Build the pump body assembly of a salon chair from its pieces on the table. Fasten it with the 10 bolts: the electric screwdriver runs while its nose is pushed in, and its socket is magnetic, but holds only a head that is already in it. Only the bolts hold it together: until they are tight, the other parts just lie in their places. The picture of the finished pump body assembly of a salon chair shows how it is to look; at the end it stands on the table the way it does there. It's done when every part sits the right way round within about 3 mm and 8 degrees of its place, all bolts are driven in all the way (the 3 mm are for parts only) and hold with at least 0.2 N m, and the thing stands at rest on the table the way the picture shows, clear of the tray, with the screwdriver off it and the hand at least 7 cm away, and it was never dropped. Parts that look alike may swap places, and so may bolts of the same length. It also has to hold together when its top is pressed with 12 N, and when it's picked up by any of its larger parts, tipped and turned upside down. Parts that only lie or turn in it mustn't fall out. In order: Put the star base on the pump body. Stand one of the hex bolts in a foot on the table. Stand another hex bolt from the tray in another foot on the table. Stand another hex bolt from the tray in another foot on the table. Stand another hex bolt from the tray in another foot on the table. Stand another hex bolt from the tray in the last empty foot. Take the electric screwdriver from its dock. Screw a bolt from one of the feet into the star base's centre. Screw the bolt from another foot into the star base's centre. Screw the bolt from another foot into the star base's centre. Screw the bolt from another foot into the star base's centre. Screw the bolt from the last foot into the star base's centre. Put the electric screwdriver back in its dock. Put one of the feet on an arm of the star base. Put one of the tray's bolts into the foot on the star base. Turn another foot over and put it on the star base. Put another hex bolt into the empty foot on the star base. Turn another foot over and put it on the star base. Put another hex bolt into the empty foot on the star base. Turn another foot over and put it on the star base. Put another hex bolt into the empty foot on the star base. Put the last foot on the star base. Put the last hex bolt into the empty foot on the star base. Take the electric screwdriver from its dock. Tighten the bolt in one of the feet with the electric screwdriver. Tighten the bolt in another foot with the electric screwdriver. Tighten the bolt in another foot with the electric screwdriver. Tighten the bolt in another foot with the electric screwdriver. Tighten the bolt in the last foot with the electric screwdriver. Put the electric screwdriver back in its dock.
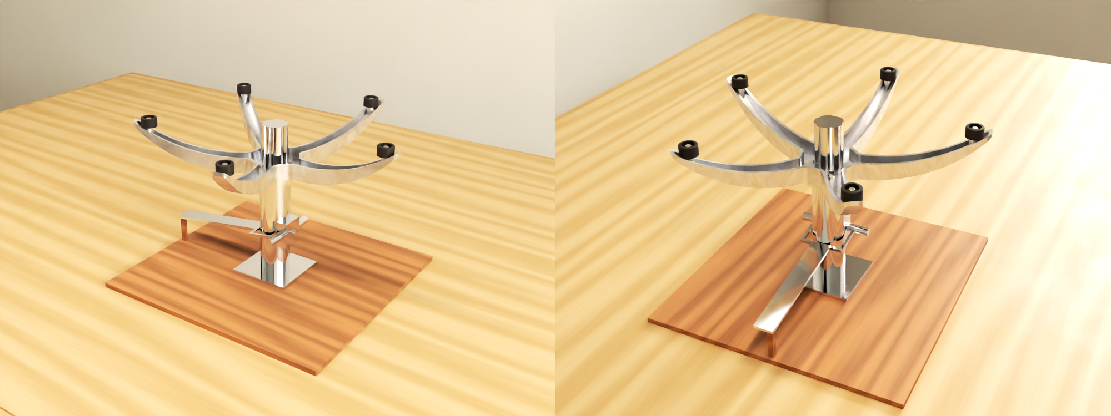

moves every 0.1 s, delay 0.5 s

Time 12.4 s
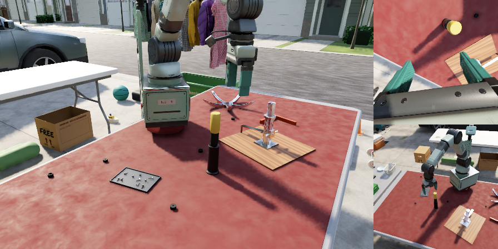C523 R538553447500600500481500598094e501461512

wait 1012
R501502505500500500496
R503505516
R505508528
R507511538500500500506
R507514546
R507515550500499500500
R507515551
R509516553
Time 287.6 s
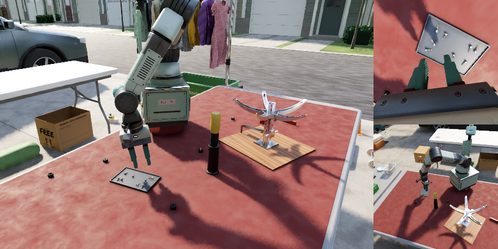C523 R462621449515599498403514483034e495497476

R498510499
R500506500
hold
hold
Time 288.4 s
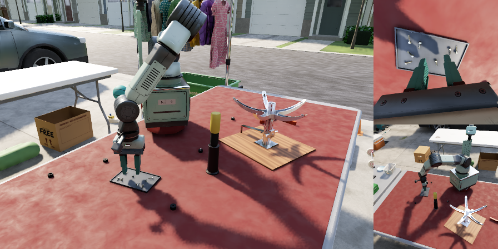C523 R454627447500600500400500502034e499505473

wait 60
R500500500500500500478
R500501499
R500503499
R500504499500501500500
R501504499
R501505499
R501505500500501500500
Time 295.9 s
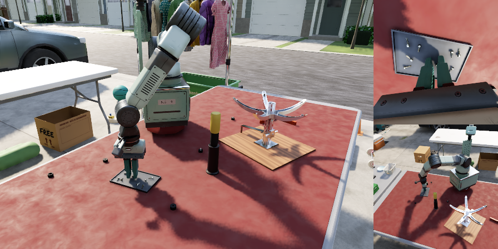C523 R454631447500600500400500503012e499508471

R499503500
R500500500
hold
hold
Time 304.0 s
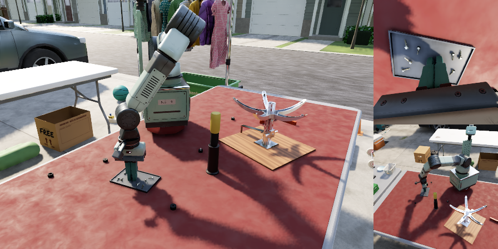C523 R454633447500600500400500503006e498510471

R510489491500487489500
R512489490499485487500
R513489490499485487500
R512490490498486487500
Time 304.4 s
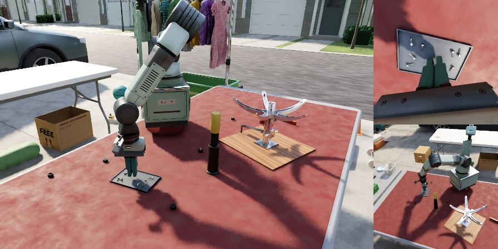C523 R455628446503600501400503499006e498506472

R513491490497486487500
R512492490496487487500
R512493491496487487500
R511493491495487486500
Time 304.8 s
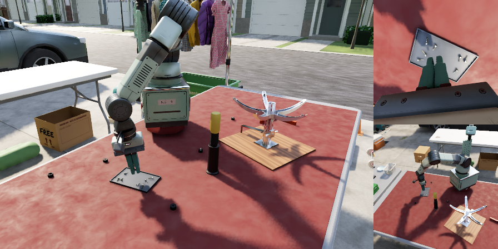C523 R459623443518598503404518481006e492503472

R512493490494487486500
R512494490493488487500
R513495490492488487500
R512495490492489486500
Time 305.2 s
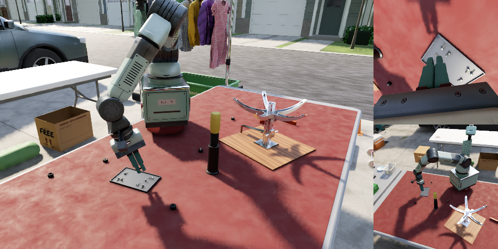C523 R464619438535594505414534461006e484502471

R512495490491490486500
R513496490490490486500
R514497491490490487500
R513498491489490487500
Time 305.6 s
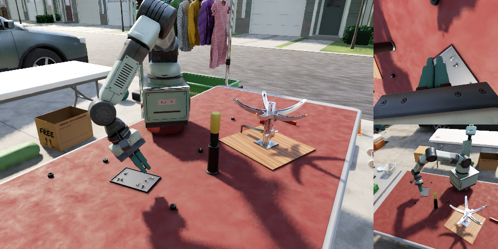C523 R469616435551586506431545443006e476504470

R512499491489491488500
R512499491488492487500
R513499492488493487500
R512500492487493488500
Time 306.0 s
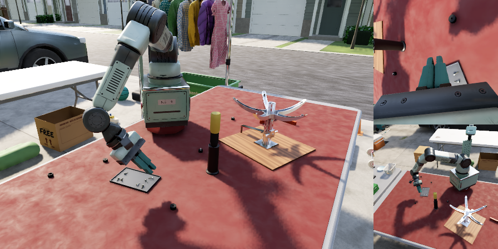C523 R474614431566575505450549428006e468508469

R513501491487493488500
R512501491486494488500
R512502492486495489500
R511503492485496489500
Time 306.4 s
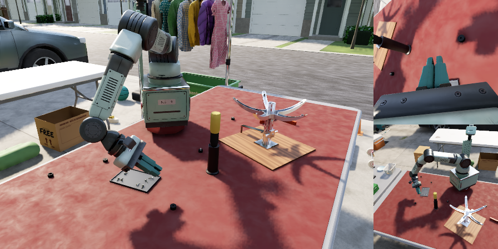C523 R480613427578562504470544415006e462513468

R512504492485496489500
R511505492485496489500
R510507493487497491500
R508511495490498493500
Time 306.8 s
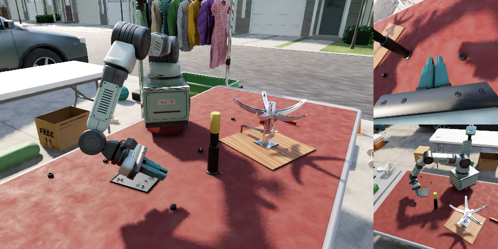C523 R485614423588548502485531406006e457521467

R507514496492499495500
R504515497495499497500
R502515499
R501513501
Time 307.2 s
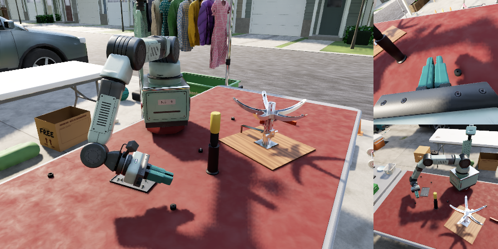C523 R490615420594533499495512401006e453530466

R500509501
R500504500
R500502500
hold
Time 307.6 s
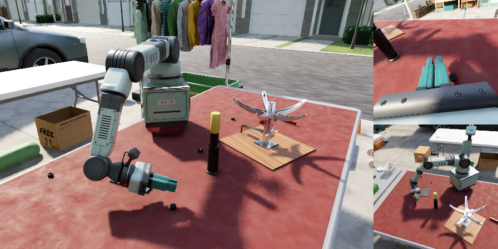C523 R493620418597526498498500400006e451540466

hold
hold
hold
hold
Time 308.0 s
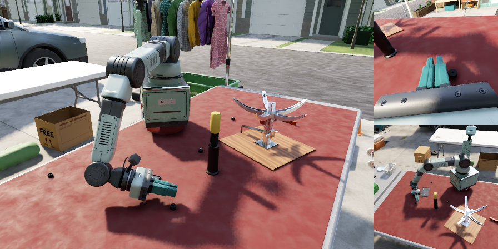C523 R493624419597525498498500400006e451544466

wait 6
R500500498
R499500496
R499500495
R499500495
R500500494
R500501494
R500500494
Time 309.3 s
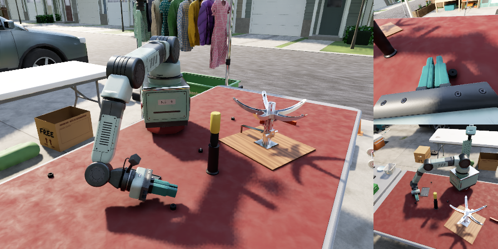C523 R493624418597525498498500400006e451544466

R499500495
R499500494
R499501495
R500500495
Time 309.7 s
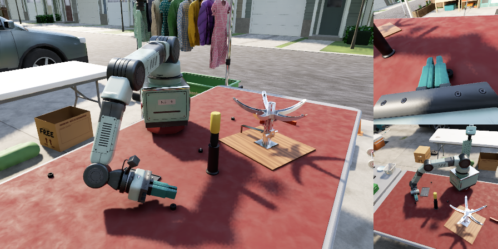C523 R493624416597525498498500400006e452546466

R500500495
R500501495
R500502496
R500502497
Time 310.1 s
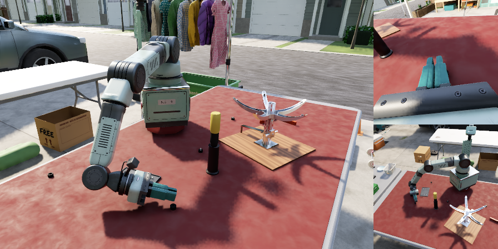C523 R493624414597525498498500400006e452548467

R500502498
R500503500
R500503500
R500503500
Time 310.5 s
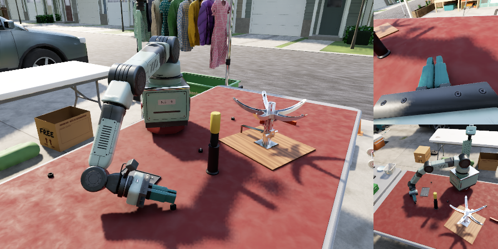C523 R493625412597525498498500400006e452551467

R500503500
R500503500
hold
R500502500
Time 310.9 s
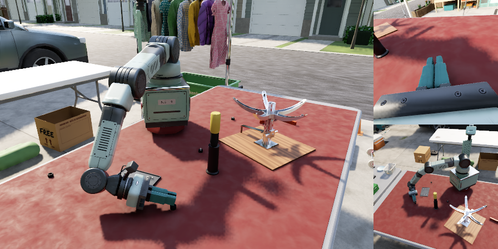C523 R493625411597525498498500400006e452553467

hold
hold
hold
hold
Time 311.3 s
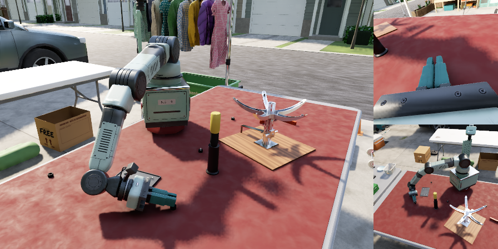C523 R493627411597525498498500400006e452554467

hold
R500500500500500500514
R500500500500500500508
hold
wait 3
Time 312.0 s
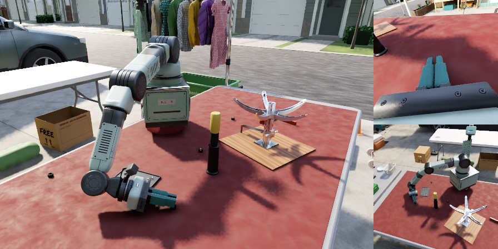C523 R493627411597525498498500400006e452555467

hold
hold
hold
hold
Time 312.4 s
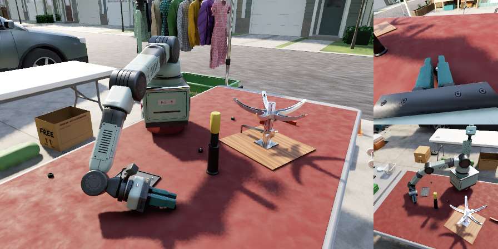C523 R493627411597525498498500400014e452555467

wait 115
R500496500
R499492500
R499488500500500501500
R499485502500500504520
R498485505500499508500
R496486508499499512500
R494489511499499515500
R493489512500499517500
R493492514500499519500
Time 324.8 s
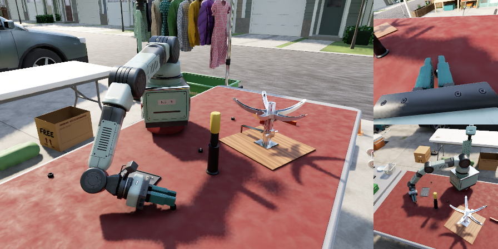C523 R492625411597526498498500400014e452551467

R492493515500498520500
R492494515500498520500e527460505
R492494514500499519500
R492495514499499519500
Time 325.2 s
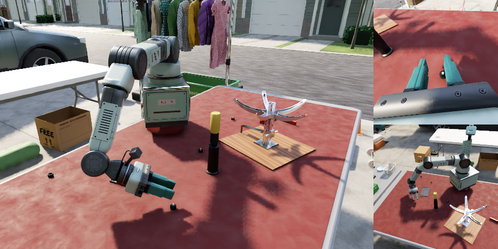C523 R491619414592540498499499400034e455534465

R491496514499499519500
R491497514500498520500
R491498514500498520500
R491499514500499519500
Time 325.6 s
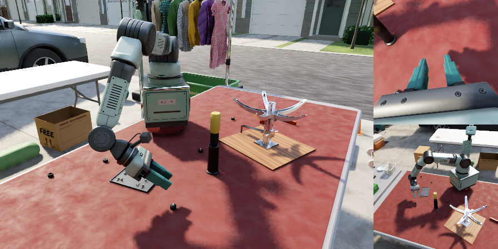C523 R488616420577563500501498400034e463515467

R491500514500499520500
R490500514500499520500
R490500514499499520500
R490501514499499519500
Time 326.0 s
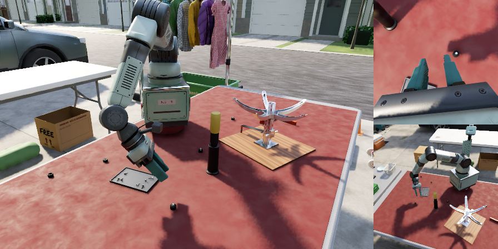C523 R484614426557582499503497400034e474502471

R491502514500499519500
R491503514500499520500
R491503513500499520500
R491504513500499519500
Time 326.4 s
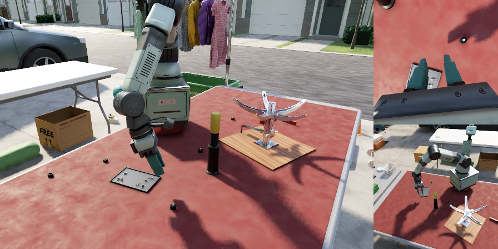C523 R480614431532595499505497400034e487494475

R490505514499498520500
R490506514499498520500
R490507514500499519500
R491510512500500516500
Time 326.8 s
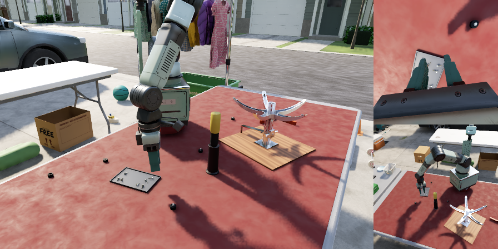C523 R476614437505600498508498400034e501492480

R493513509499499514500
R496515505499499509500
R499516504500500506500
R499513502
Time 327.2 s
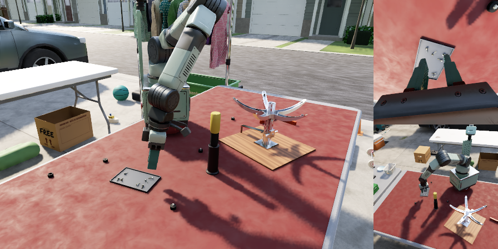C523 R471616442478598496510499401034e518496485

R500510501
R500505500
hold
hold
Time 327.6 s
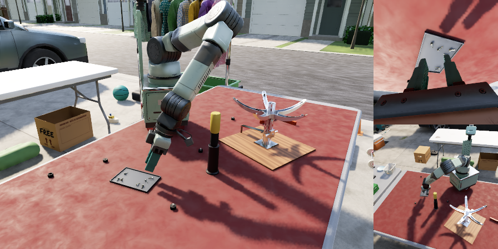C523 R469621446460591495512500401034e531507489

hold
hold
hold
hold
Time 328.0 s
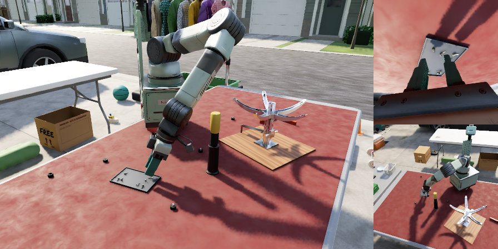C523 R468625447458590495511500401034e532512488

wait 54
R500501500500500500478
R500502501500501500500
R499503501500502500500
R500504501500503500500
R500505500500503500500
R500505500500503500500
R500504500500503500500
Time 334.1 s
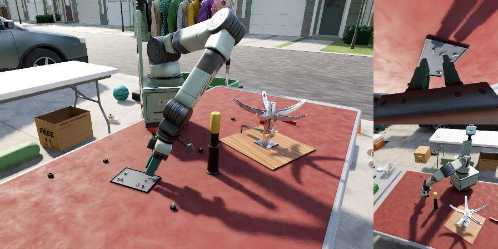C523 R468626447458591495511500401023e532512488

R501504501500502500500
R501505501500502500500
R500506501
R499505500
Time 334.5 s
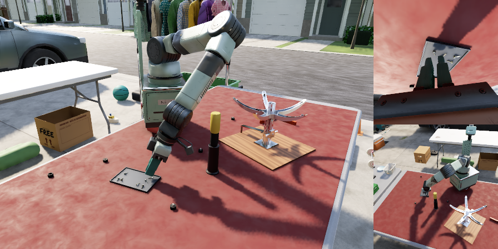C523 R468627447458590497507500400012e533514488

R499504499
R500504499
R501504500
R500504500
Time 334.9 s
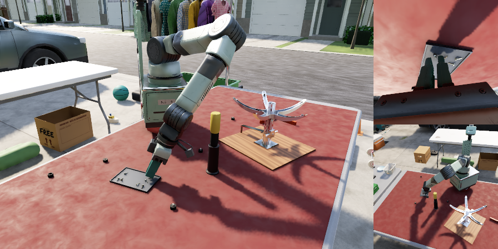C523 R469629447457590499504500400012e533516487

hold
R500500500
hold
hold
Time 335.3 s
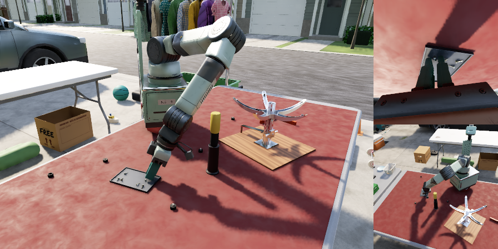C523 R468631447457591499503500400012e533518487

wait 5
R500500500500500500497
hold
R500500500500500500497
R500500500500500500497
hold
hold
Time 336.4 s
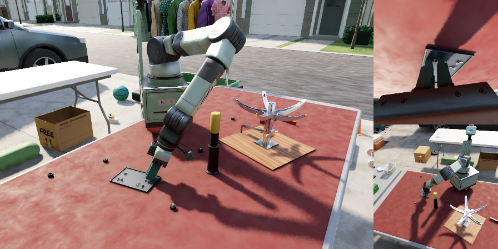C523 R469632447458591499503500400012e533518487

hold
hold
hold
hold
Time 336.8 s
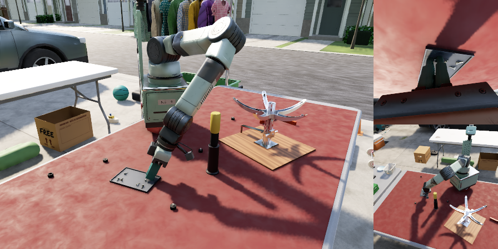C523 R469632447458591499503500400006e533518487

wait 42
R499499500
R499496500500499500500
R497493500500498500500
R492492501500496500500
R486494501500494500500
R482496502500492500500
R481499502500491500500
R483502502500492500500
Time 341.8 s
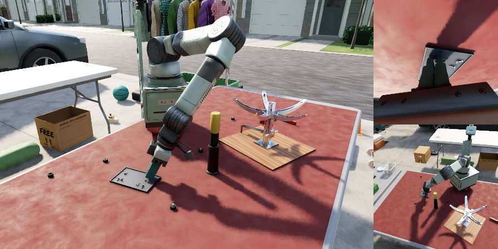C523 R468630447458591498504500400006e533518487

R488505502500494500500
R494504501
R498503500
hold
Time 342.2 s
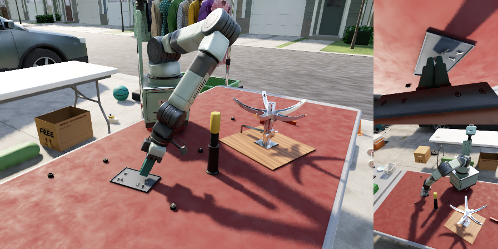C523 R462628448458591494514500401006e527512484

hold
hold
hold
hold
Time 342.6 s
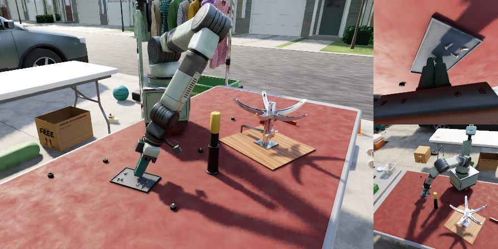C523 R458630448458591491521500402006e519508480

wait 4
R500501501
R500502501
R500503500
R500503500
R500503500
R500503500
R500503499
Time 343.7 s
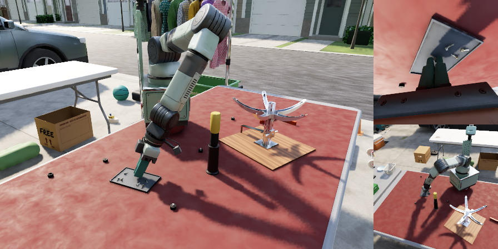C523 R458630448458591491521500402006e519509480

R500500500
hold
hold
hold
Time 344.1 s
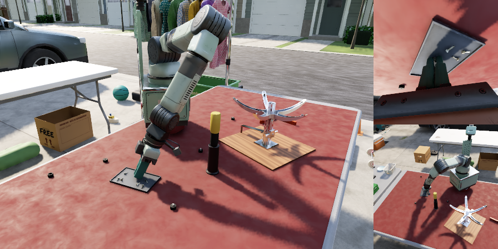C523 R458632448458591491521500402006e519510479

hold
hold
R500500500500500500504
hold
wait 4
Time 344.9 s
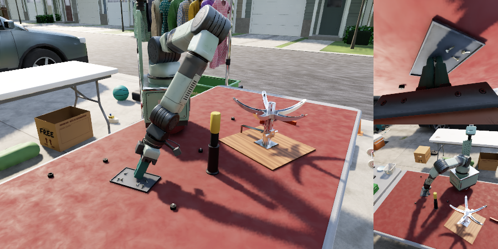C523 R458632448458591491521500402006e519510479

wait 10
R500499500
R500496500
R501493500500500499524
R502493500501500496500
R502493500502500493500
R503495501502500489500
R505497502503500486500
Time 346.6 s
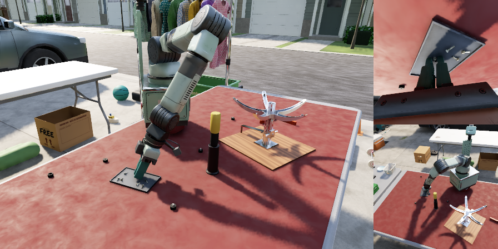C523 R458631448458591491521500402010e519510479

R506498501503500484500
R507498501503500483500
R507498501503500484500
R506498501503500486500
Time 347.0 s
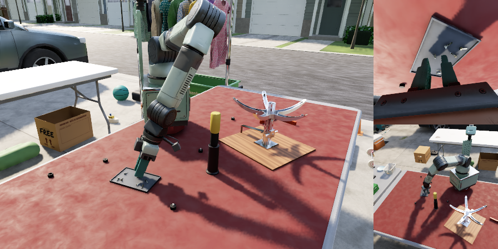C523 R459628448465593493521500402031e514505479

R504499500502500489500
R502499500501500493500
hold
hold
